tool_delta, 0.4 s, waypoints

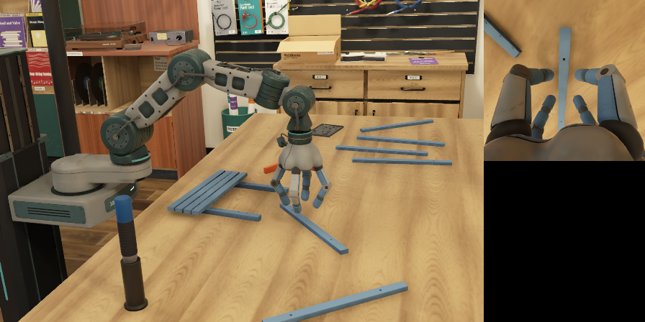R 122 585 1376, 0 100 0, 94 0 -33, 58, tips 0 -39 157, 39 0 157, 0 39 157, -38 0 158. Base. Camera 1400, -2 32 95, 100 5 0

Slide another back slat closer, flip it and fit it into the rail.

R491504539500500506501t500500500i500500500m500500500r500500500 B500500500
